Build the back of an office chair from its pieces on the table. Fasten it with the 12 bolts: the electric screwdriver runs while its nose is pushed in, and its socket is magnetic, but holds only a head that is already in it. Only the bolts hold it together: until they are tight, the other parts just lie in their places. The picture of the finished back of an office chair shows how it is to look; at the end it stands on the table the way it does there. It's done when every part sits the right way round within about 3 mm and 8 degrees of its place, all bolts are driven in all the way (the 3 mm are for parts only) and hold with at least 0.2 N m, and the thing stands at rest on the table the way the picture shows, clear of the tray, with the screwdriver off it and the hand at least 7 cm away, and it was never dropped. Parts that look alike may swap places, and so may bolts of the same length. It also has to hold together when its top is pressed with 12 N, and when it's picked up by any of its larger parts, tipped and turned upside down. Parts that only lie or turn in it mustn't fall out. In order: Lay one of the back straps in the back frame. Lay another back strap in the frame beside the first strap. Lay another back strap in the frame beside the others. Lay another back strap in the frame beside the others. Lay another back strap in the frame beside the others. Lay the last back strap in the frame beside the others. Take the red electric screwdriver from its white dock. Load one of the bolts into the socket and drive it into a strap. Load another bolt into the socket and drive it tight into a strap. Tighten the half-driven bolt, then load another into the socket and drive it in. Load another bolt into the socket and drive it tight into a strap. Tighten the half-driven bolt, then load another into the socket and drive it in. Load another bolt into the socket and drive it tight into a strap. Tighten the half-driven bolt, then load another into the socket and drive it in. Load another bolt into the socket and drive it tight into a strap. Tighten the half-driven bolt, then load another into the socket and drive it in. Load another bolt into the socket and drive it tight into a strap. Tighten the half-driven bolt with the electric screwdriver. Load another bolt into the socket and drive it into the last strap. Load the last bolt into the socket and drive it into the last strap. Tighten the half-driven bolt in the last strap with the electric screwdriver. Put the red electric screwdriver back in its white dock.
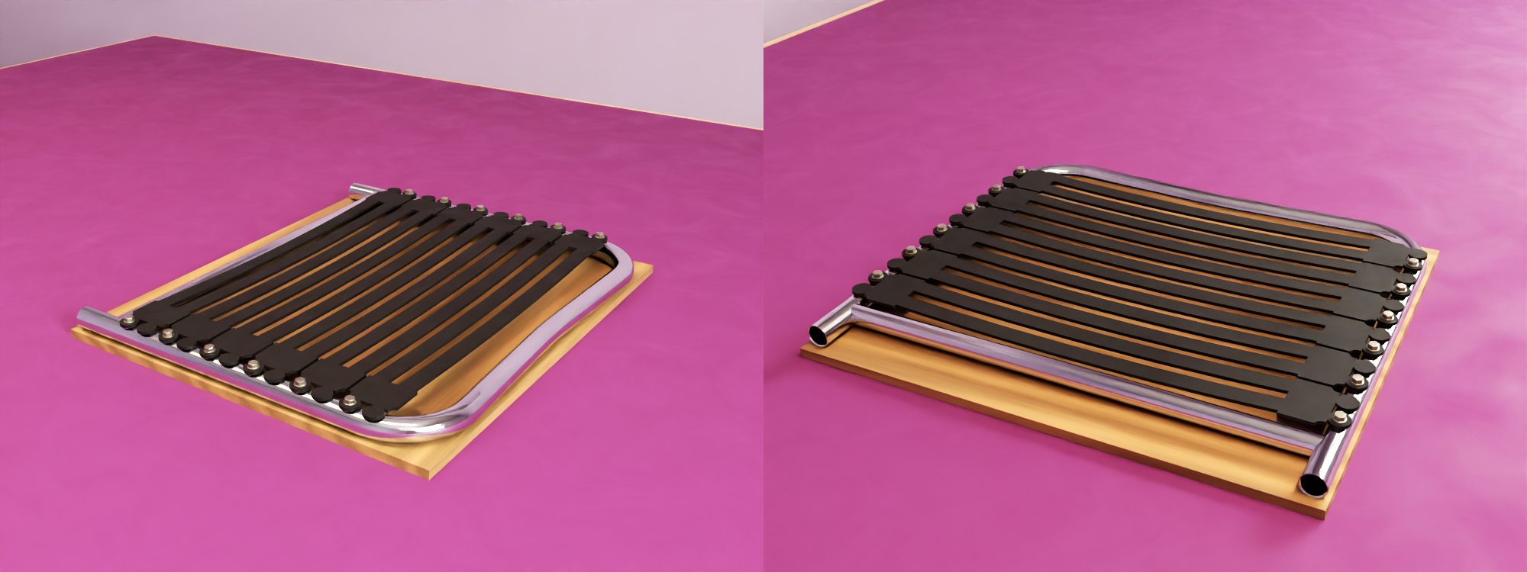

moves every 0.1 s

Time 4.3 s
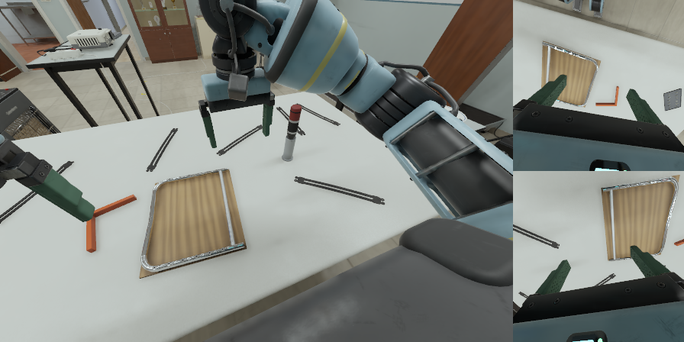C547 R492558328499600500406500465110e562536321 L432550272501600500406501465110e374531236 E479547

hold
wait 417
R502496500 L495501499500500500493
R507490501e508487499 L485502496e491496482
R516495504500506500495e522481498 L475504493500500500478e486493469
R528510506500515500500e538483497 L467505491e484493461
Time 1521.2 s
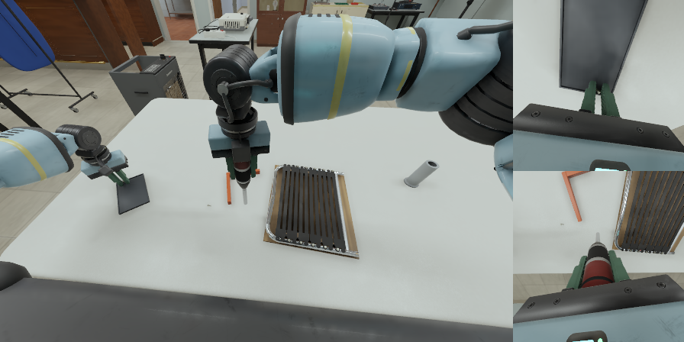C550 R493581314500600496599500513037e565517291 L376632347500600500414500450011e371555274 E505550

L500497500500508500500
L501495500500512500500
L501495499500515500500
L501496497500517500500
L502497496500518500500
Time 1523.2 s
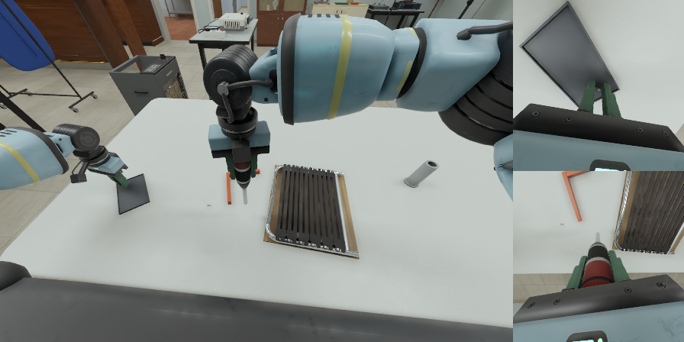C550 R493581314500600496599500513037e565517291 L378629344500600500403500525014e368554271 E505550

L500490500
L500495500
hold
hold
hold
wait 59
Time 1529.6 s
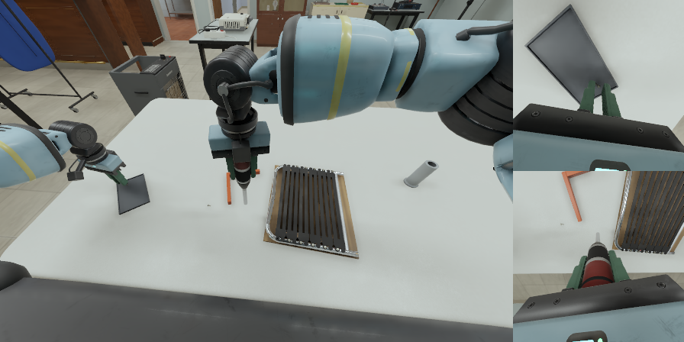C550 R493581315500600496599500513037e565517291 L378627344500600500403500525014e368553270 E505550

L500498500500503500500
L501495500501511500500
L501493501502521499503
L500495501503534498500
L500497500503543498494
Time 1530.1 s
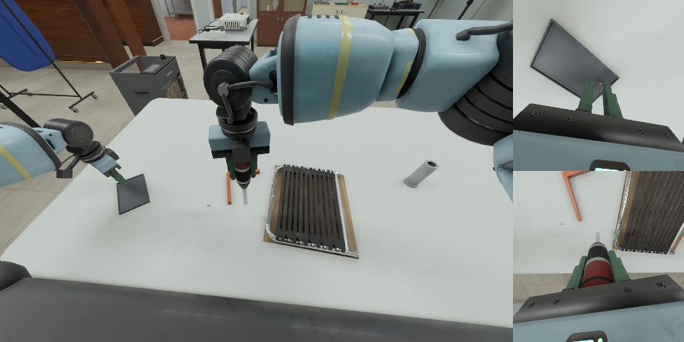C550 R493581315500600496599500513037e565517291 L378625345503600503420500560017e367553269 E505550

L501498500503548497500
L502498501502549496497e499498500
Re500498499 L502498501502548496500
L502499500502548496500
L503499500501548496500
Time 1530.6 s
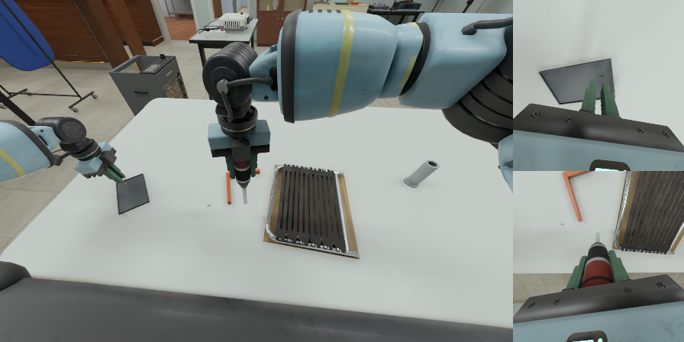C550 R493580314500600496599500513037e565516291 L379624345512599500498500600011e367551269 E505550

L502503498499548497500
R500499500 L501502499499547496503
L500503498499542496500
L500506498499529498500
L500507499499517499496
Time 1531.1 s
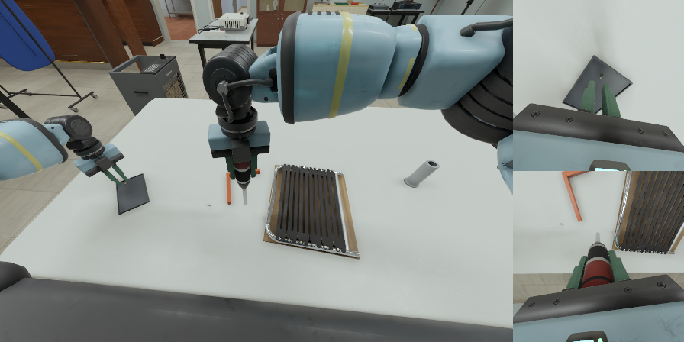C550 R493580314500600496599500513037e565516291 L379626344514598489563500578014e371554275 E505550

L500505500500507500500
hold
hold
L499499500500500500500
hold
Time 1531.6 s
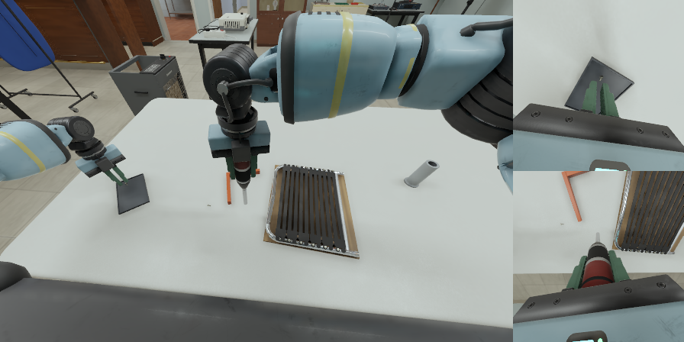C550 R493580314500600496599500513037e565516291 L379627344513598489566500575009e372555275 E505550

L500500500
hold
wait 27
L502505500
L504511499
L504512499
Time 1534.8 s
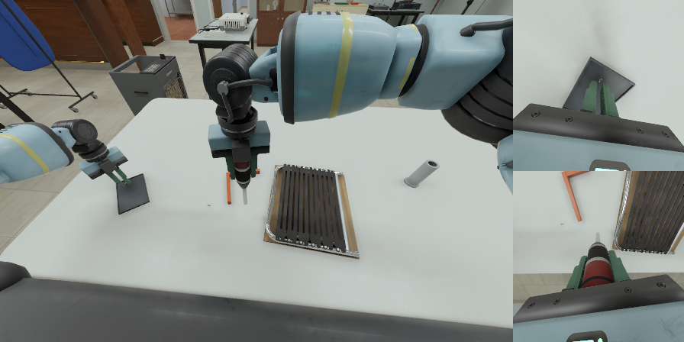C550 R493580314500600496599500513037e565516291 L380630344513598489566500575009e372556275 E505550

L502510499
L500506500
hold
L500501500500500500491
hold
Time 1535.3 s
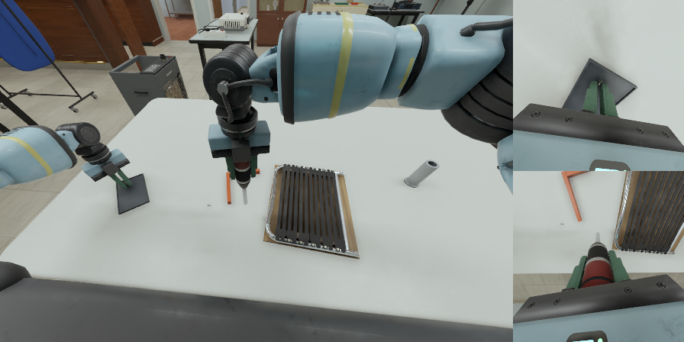C550 R493580314500600496599500513037e565516291 L380632344513598489566500576003e373557276 E505550

hold
hold
hold
hold
R500499500
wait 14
L502495500500498501500
L504485500501495502500
L511481498503486504500e489487489
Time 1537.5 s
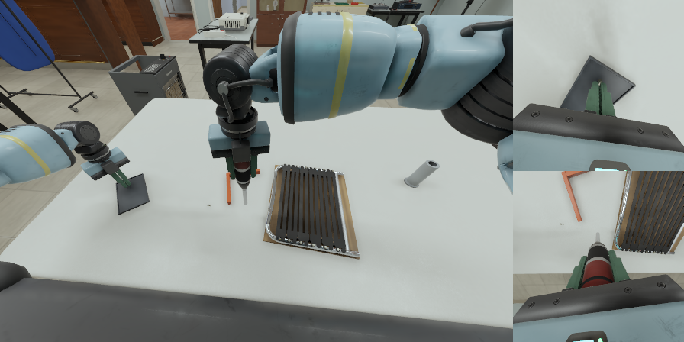C550 R493581314500600496599500513037e565516291 L381629344512599490563500578002e372556275 E505550

L522487496505476508500
L528493494506470511500
L529497494505468512500
L527499494503466513500
L526501493501464514500
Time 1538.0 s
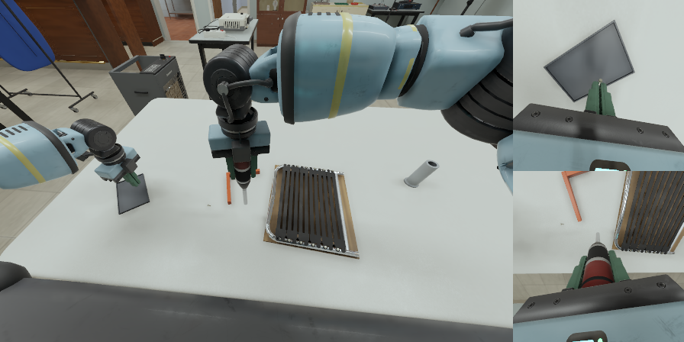C550 R493581314500600496599500513037e565516291 L395625341494600500514500599002e369553272 E505550

L525501492499462516500e517501522
L525501490497460516500
L526499489494458517500
L527499488491457516500
L528499488490457514500e536508529
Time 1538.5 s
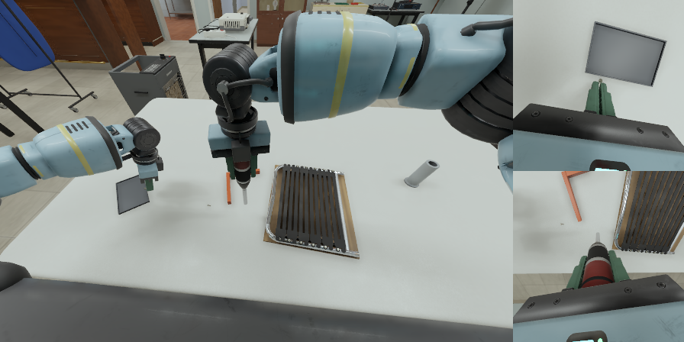C550 R493580314500600496599500513037e565516291 L408625336471593479443501582002e382555285 E505550

L529499487488457512500
L530498487486458510500e536508522
L532499487484458508500
L534499488483458505500
L536500488482458502500
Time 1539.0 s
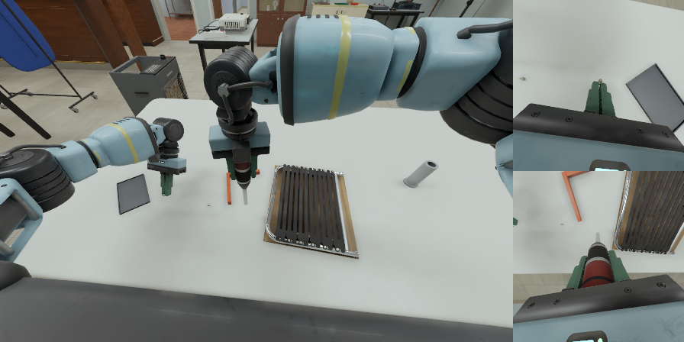C550 R493581315500600496599500513037e565517291 L425625329490577436401500516002e400562296 E505550

L537498490483458499500e511515502
L540497491483458497500
L542497493484458494500
L546498494485457491500
L550499494487458489500e467520473
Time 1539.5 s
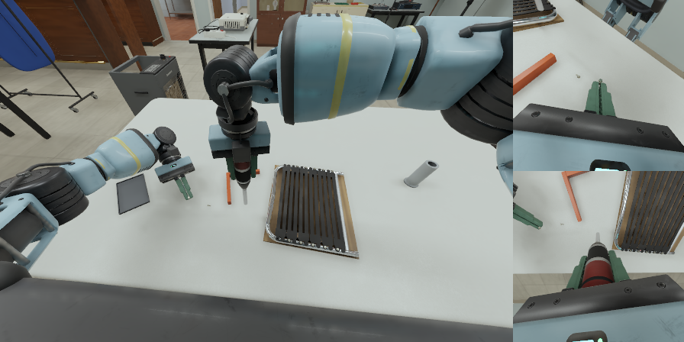C550 R493581314500600496599500513037e565516291 L448624324550552431419500441002e399572292 E505550

L552499493490466491500
L551499492494480494500
L551499491498492497500
L552501489
L548501489501499500500e514504506
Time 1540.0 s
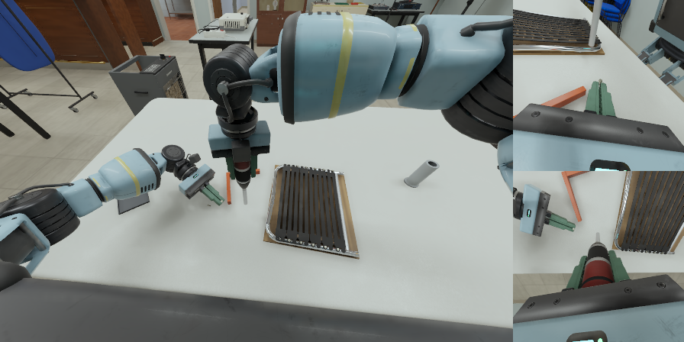C550 R493580314500600496599500513037e565516291 L476623319575540447443499418002e395579286 E505550

L543501490
L534498492
L523497494
L513496497
L505498499
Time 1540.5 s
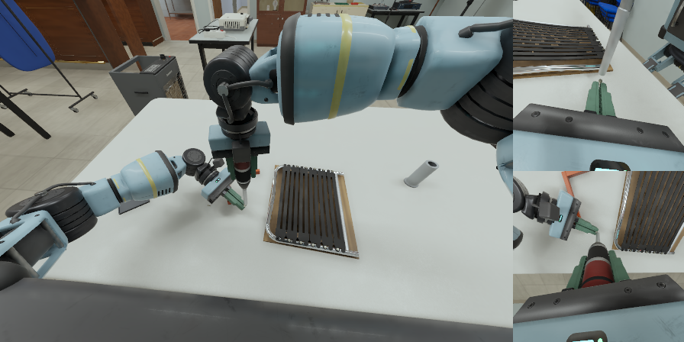C550 R493581314500600496599500513037e565516291 L492623316575540448443499418002e401580289 E505550

hold
hold
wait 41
R500502500
R499506500
R499508500
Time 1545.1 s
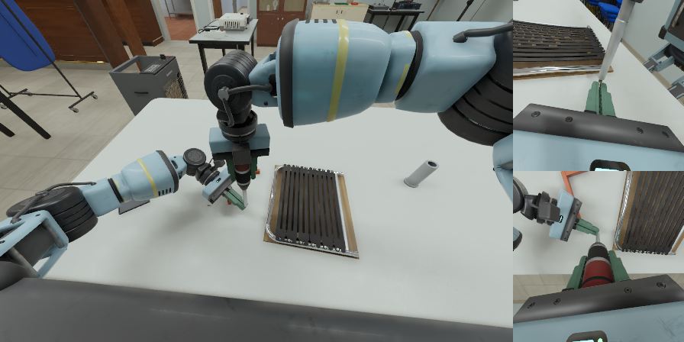C550 R493583314500600496599500513037e565517291 L492623316575540448443499418002e401580289 E505550

R499505500
R500502500500505500500
R500500500500512500500
R499500500500517500500
R499500500500519500500
